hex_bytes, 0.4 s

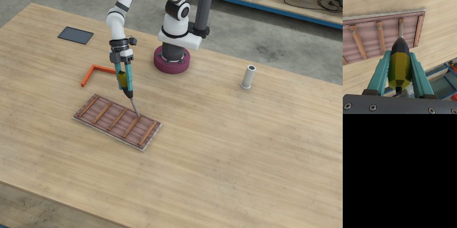R -92 864 883, 17 88 -45, 79 -40 -47, 33. Camera 1781, 7 75 66, 100 -9 0

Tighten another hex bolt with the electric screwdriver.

7BE80574B8618047E1B55
